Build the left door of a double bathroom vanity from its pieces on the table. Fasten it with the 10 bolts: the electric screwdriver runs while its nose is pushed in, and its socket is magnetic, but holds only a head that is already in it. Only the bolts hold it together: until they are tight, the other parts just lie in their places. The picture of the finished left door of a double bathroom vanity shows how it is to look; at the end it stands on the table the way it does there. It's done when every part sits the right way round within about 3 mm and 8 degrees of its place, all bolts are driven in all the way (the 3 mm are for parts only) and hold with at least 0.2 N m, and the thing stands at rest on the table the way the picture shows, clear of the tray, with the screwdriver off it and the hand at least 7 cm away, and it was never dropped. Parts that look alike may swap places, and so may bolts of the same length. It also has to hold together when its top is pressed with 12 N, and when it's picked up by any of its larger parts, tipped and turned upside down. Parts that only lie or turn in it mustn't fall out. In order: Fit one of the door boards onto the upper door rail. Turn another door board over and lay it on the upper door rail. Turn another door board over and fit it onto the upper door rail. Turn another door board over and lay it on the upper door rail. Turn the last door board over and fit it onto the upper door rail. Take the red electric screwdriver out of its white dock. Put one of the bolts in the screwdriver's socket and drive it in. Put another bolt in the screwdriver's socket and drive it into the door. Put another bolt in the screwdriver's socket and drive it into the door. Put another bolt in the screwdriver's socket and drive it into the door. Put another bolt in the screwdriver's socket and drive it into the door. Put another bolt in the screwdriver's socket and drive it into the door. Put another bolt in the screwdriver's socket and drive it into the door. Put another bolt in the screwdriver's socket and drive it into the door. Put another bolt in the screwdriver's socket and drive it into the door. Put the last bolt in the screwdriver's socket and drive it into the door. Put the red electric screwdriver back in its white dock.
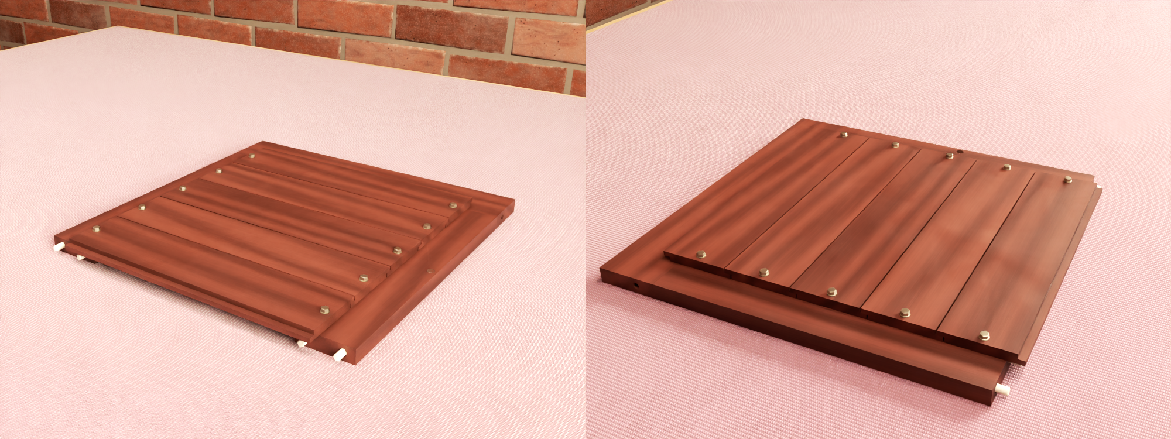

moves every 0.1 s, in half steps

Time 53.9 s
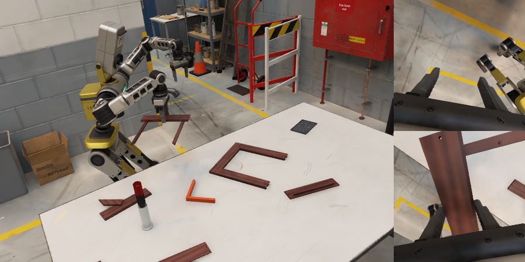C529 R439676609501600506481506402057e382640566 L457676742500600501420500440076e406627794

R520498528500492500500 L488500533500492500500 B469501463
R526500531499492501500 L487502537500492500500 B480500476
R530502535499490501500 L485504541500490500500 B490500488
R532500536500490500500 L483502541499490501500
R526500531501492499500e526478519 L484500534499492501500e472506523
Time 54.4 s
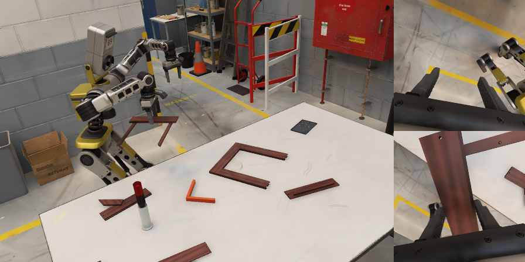C529 R429676611501600506481506402057e370635568 L447676744500600500421500439076e399630797

R517500519500494500500 L489500523501494501500
R506498508500496500500 L493500510
R503500503 L496500504500498500500
R501500501
hold
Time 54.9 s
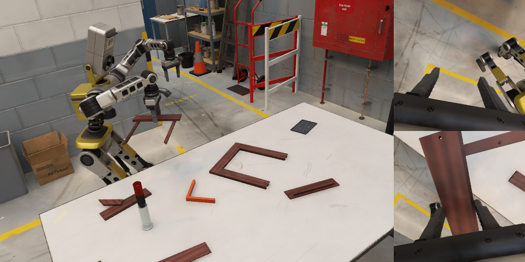C529 R432676614500600506485506401057e373633570 L445676748500600500423500437076e396631799

hold
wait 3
B502500498
R496500496500502500500 L503500494500502500500 B509500491
R490500487500504500500 L508500486500504500500 B520500481
R485502478500506500500 L515502476500506500500 B532499471
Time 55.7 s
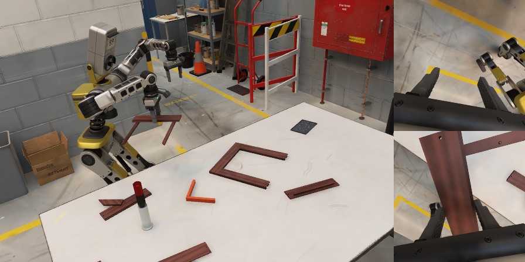C529 R432676610501600506480506402057e372634568 L451675743500600500420500440076e404630796

R482502475501508501500 L518502470500508500500 B542498461
R478500476501508501500 L516500469500508500500 B550498453
R478500479499508501500 L515500470500508500500 B556498447
R480500483499508501500 L512500476500506500500 B561497442
R483500489 L507502481500506500500 B565496439
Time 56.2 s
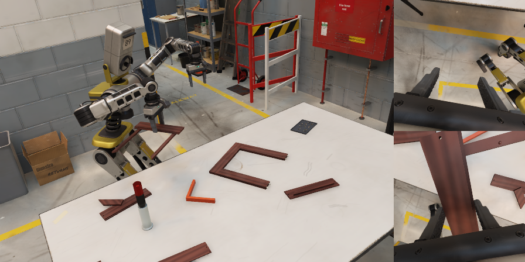C529 R437676584502600505456506410057e370638557 L489676708500600500408500462076e454628770

R487500490500502500500 L502500483 B566496438
R494500494500502500500 L501500490500502500500 B564496439
L499500499 B561497442
R503498503 L497498506500498500500 B556497447
R510498504500498500500 L499498513 B549498453
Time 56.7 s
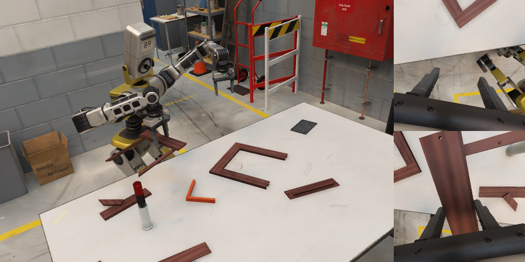C529 R443676557503600505436506424057e371638546 L523676665500600500401500485076e503628734

R516500507500494500500 L499500518500496500500 B541498461
R520498508500494500500 L498500526500494500500 B532499470
R526498508499492499500 L499498530500492500500 B521500480
R530498512499492499500 L501498534499492499500 B510500490
R531498513500492500500 L499500538499492499500
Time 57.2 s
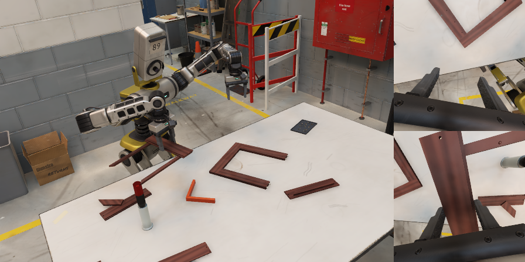C529 R451676546504600505433506426057e378636540 L535676650500600500401500490076e521630721

R526498511500492500500 L499500533500492500500
R519498507 L500500520
R510500504 L502500510500498500500
R504500501500498500500
hold
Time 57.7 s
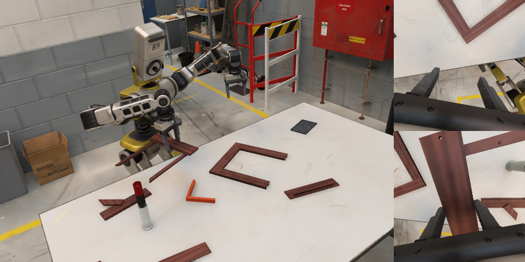C529 R455676548503600505436506423057e382634540 L535676656500600500401500486076e520632726

R500500500500500500500
hold
hold
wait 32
R503500503500498500500
R510504507500494500500
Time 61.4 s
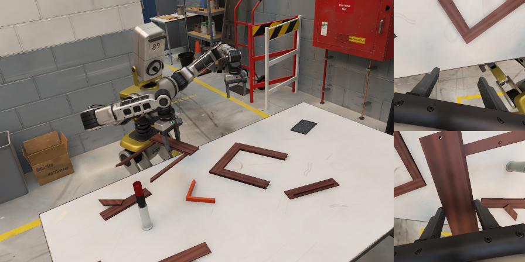C529 R456676548503600505437506423057e383634540 L535676656500600500401500486076e520632725

R519512515500486500500
R533522526499476501500
R548530540497466500500
R560536550497458500500
R566540555497452500500
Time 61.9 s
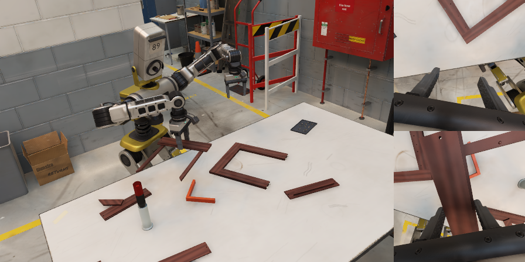C529 R468684558501600504463504407057e395633540 L535676656500600500401500486076e520632725

R569544558499450501500e584496514
R569544558500450500500
R569542558500450500500
R569542555499450499500
R569544555500450500500
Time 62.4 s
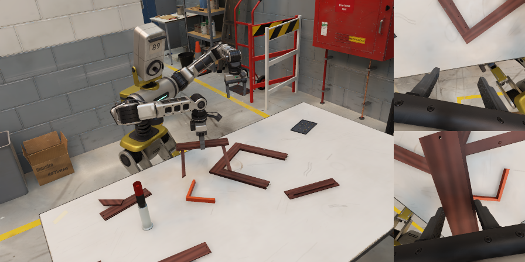C529 R487696574498600503511503401057e419634545 L535676656500600500401500486076e520632725

R569544555499452501500
R571546556499452501500
R572544558500450500500
R571544556500450500500e578530555
R569542555500450500500
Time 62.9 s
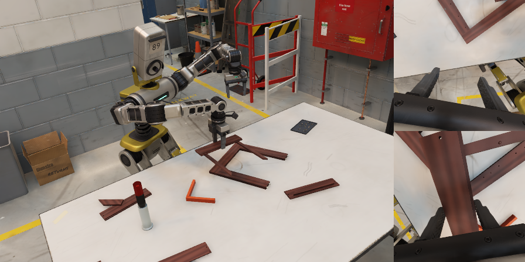C529 R507709589495600502555504417057e442643557 L535676656500600500401500486076e520631725

R569542555501450501500
R566540552501454501500
R559534545500460500500
R547524534500468500500
R532516522500478500500
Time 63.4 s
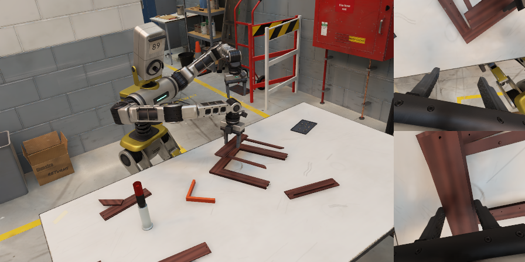C529 R522718602492600501582507443057e458653576 L535676656500600500401500486076e520631725

R519508512500488500500
R507504504
hold
hold
hold
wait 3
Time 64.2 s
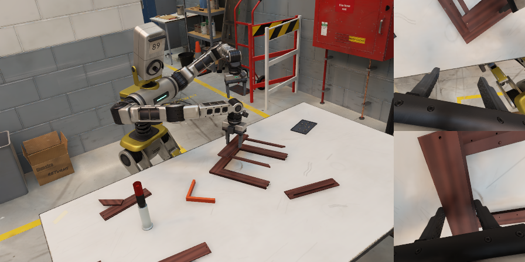C529 R523719603492600500584507446057e460655580 L535676656500600500401500486076e520631725

hold
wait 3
R500504500
R501514501
R501532501
R500552500
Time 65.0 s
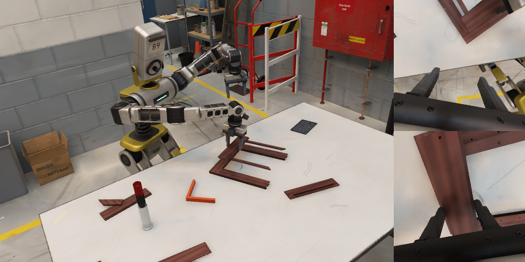C529 R524724603492600500584507446057e460657580 L535676656500600500401500486076e520631725

R500558500499500499500
R500552500
R499538501
R499524501
R500512500
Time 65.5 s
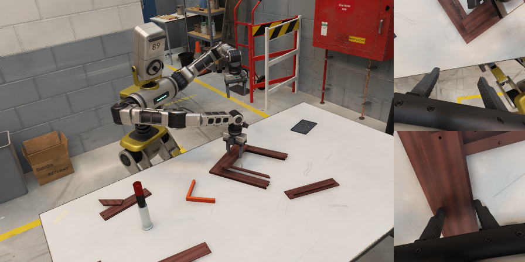C529 R524735603493600500584506446057e461664581 L535676656500600500401500486076e520631725

R501506499
R501504499
R500504500
R500506500
R500508500
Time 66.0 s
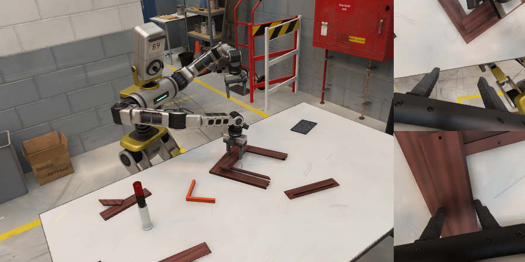C529 R524737603493600500584506446057e461665581 L535676656500600500401500486076e520631725

R500508500
R500506500
R501504501
R502502504
R502500504
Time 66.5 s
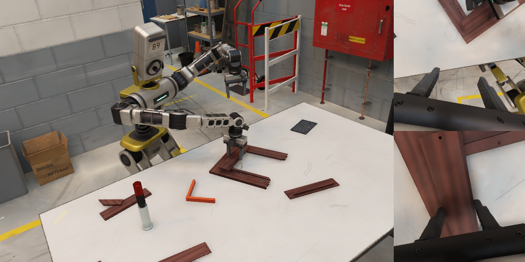C529 R524738603493600500584506446057e461666582 L535676656500600500401500486076e520631725

R500500503501500499500
R501502501
R501502501501498499500
R501502501504498498500
R501504501
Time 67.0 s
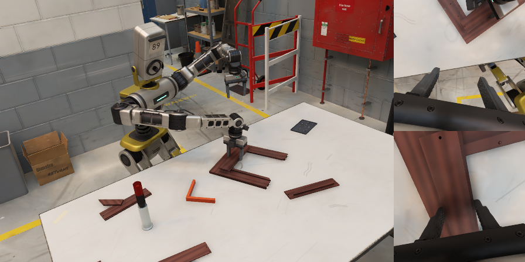C529 R524739603494600502584506446057e461666581 L535676656500600500401500486076e520631725

R499504501
R499504501501500499500
R499502501
R497502500
hold
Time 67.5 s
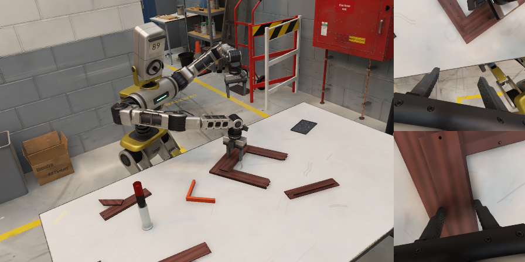C529 R524740604495600503584506446057e460667580 L535676656500600500401500486076e520631725

R496500502
hold
R497500500
hold
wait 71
R499502501500500500514
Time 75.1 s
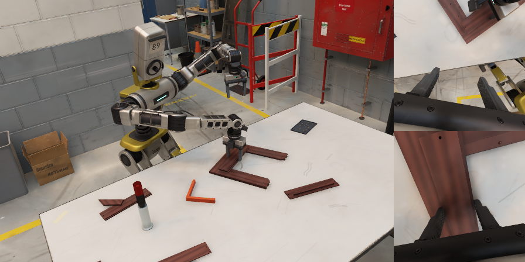C529 R523740604495600503584506446057e460666579 L535676656500600500401500486076e520631725

R499502501500500500511
R500500500
hold
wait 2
R500498500
R500492500
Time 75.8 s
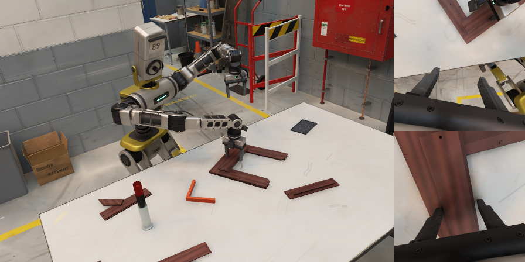C529 R523740604495600503584506446068e460666579 L535676656500600500401500486076e520631725

R501484499
R498470496500504500500
R493460487499508499508
R481452468496516499500
R469452448493528496500
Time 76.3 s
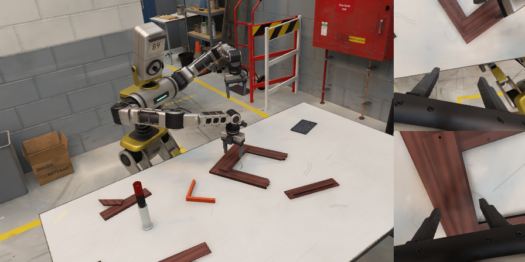C529 R521731601496600501580504440076e458660574 L535676656500600500401500486076e520631725

R462456430491538495500e458446437
R454462418489546495500
R453464411489550492500
R454468403489550492500
R457470401490550490500
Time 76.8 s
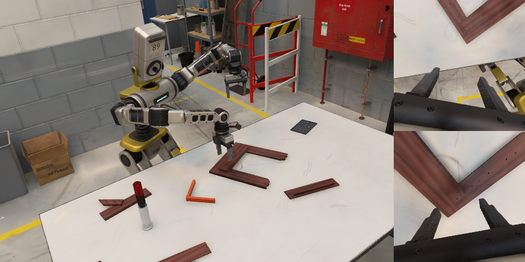C529 R509720578502600491548491413076e443647557 L535676656500600500401500486076e520632725

R462472400490550490500
R465474397490548487500
R468478397491548486500
R471480395491550486500
R472482393493550485500
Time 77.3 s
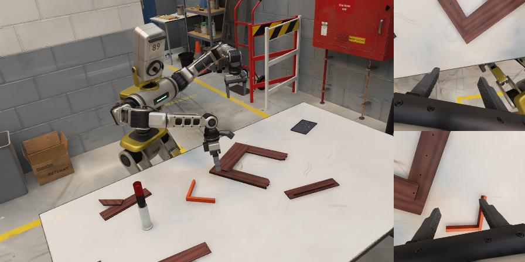C529 R499714550508598480501480402076e427642546 L535676656500600500401500486076e520632725

R471484395494548483500e450490477
R468488395493548482500
R467488393493548482500
R465490392494548480500
R465492392494546478500
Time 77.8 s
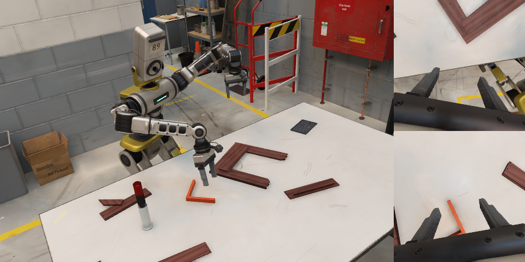C529 R490710521513594470453479414076e413642540 L535676656500600500401500486076e520632725

R464494393495546476500
R461498396497544477500
R458500399497542477500e464510488
R454504401497540477500
R446506404497538477500
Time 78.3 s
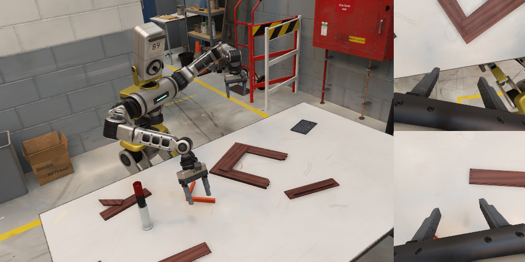C529 R479710492519589460419491442076e401645537 L535676656500600500401500486076e520631725

R439510408498530482500
R436510414498522487500
R429514418498514493500
R422518425498506496500
R414520434
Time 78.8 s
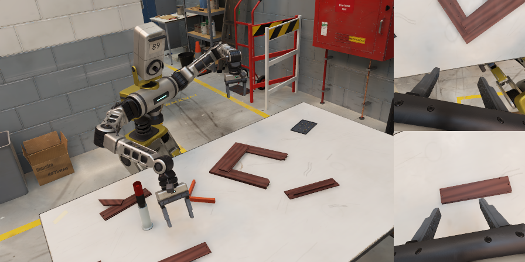C529 R459713469520587455409500458076e390652535 L535676656500600500401500486076e520631725

R411518443
R408520451
R404522455500502500500
R400522460
R399522467
